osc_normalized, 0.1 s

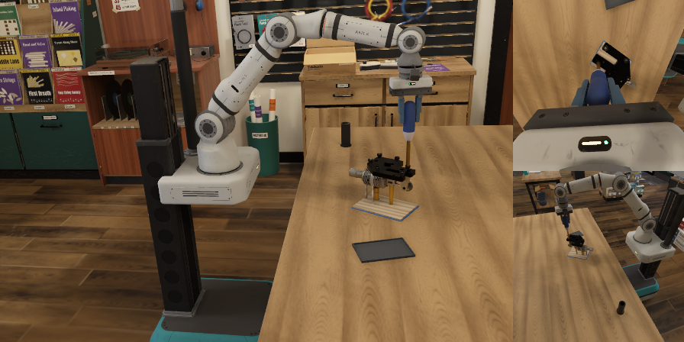R 684 -123 308, 1 -1 -100, -99 -11 -1, 34. Base. Camera 529 -1617 758, -19 91 -38, 98 18 -7

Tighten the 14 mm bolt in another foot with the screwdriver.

[0.000, 0.000, 0.000, 0.000, 0.000, 0.000, 0.99, 0.000, 0.000, 0.000]
